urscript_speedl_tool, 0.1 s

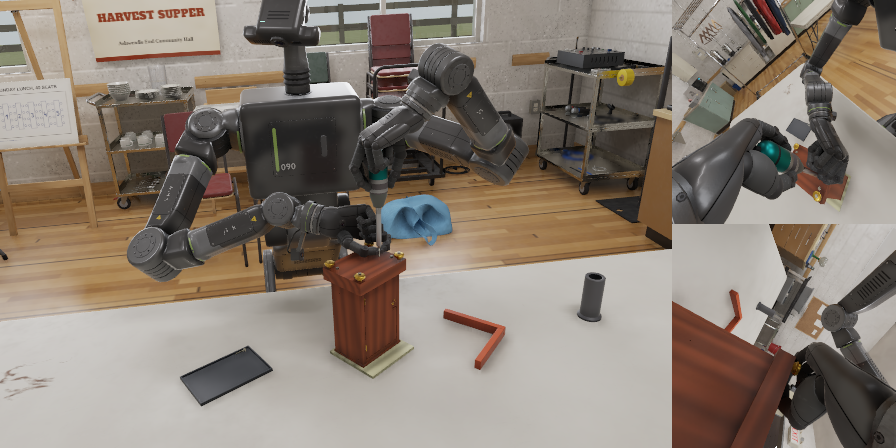R 63 449 892, 53 20 -82, 84 0 54, 0, tips 18 41 106, 19 54 107, 7 45 62, -10 43 56, -22 42 51. L 62 312 901, -5 100 -1, 98 5 17, 27, tips 15 -27 124, 24 -69 125, 6 -69 125, -10 -43 56, -22 -42 51. Base. Camera 654, -2 40 92, 100 5 0

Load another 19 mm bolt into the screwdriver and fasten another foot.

speedl(in_tool([0.000, 0.000, 0.000, 0.00, 0.00, 0.00]), a=5) # right
rq_move(255) # right
set_thumb([0.000, 0.000, 0.000]) # right
set_index([0.000, 0.000, 0.000]) # right
set_middle([0.000, 0.000, 0.000]) # right
set_ring([0.000, 0.000, 0.000]) # right
set_little([0.000, 0.000, 0.000]) # right
speedl(in_tool([-0.002, 0.001, -0.005, 0.00, 0.00, 0.00]), a=5) # left
rq_move(223) # left
set_thumb([0.000, 0.000, 0.000]) # left
set_index([-0.011, 0.009, 0.000]) # left
set_middle([0.000, 0.000, 0.000]) # left
set_ring([0.000, 0.000, 0.000]) # left
set_little([0.000, 0.000, 0.000]) # left
set_base([0.000, 0.000, 0.00])
